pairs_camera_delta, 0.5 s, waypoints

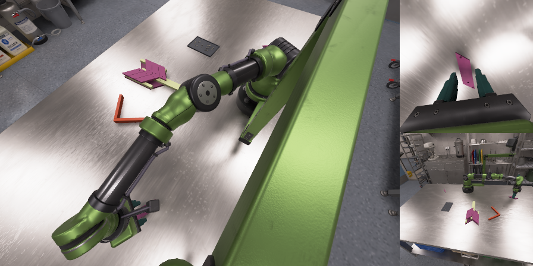R -187 244 431, 0 40 92, 49 80 -35, 42. Camera 1282, 0 -40 -92

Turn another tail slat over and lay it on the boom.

position x=+0 y=+5 z=+13 rotation rx=+0.0 ry=+0.0 rz=-0.1
